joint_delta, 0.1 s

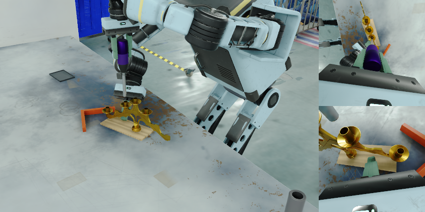R joints 78 27 -73 114 26 -64 42, 504 12 785, 53 47 -70, 66 -75 -1, 0. L joints 133 15 -81 85 101 -104 -28, 513 39 1042, 0 2 -100, 99 -17 0, 36. Torso joints 366. Base. Camera 1000 1012 1442, -48 -73 -48, -84 54 1

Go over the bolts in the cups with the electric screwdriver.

R500500500500500500500501 L500499500498500500500465 B500500500
